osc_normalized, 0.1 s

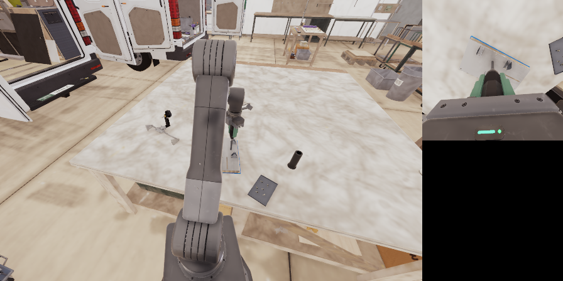R 573 -220 158, 0 0 -100, -93 -37 1, 32. Base. Camera -85 -12 736, 72 -10 -68, -13 -99 0

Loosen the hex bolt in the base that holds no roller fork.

[0.000, 0.000, 0.000, 0.000, 0.000, 0.000, 1.00, 0.000, 0.000, 0.000]
